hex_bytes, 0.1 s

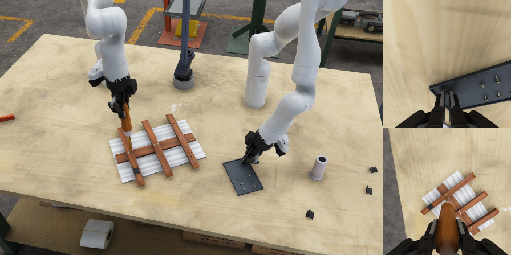R -220 772 848, 1 100 -1, 26 1 97, 30. L 200 981 811, -39 92 5, -11 0 -99, 6. Camera 1014, 0 71 70, 100 0 0

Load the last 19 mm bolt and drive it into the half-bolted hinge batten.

7FF800800800800800FFF7FA8028077F589B801E84
